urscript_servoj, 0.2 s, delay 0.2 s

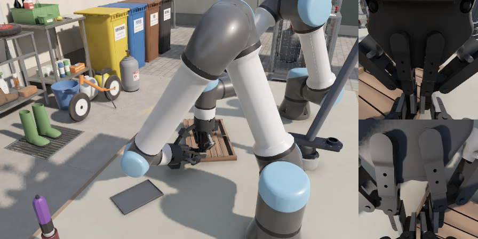R joints 49 28 101 131 90 -2, 361 132 812, 2 2 -100, 77 -63 1, 4. L joints -6 24 124 87 45 21, 372 148 808, -53 -78 -34, -82 57 0, 31. Camera 72 1046 1454, 34 -82 -47, -93 -38 -2
servoj([0.8592, 0.4964, 1.7610, 2.2937, 1.5759, -0.0264]) # right
rq_move(242) # right
servoj([-0.1120, 0.4246, 2.1671, 1.5222, 0.7816, 0.3666]) # left
rq_move(162) # left

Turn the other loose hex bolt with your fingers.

servoj([0.8582, 0.5206, 1.7784, 2.3097, 1.5757, -0.0274]) # right
rq_move(255) # right
rq_move(255) # left
